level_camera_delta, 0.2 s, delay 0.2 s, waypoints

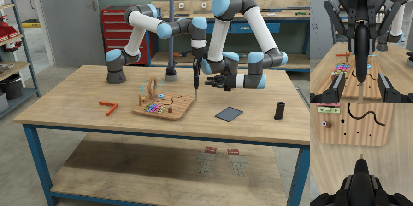R 214 561 1462, -2 100 0, 38 0 93, 30. L 280 609 1435, -92 8 37, 38 -1 93, 57. Camera 796, -2 46 89, 100 5 0

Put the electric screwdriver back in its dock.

R500499500500500500491 L482502506500500499500
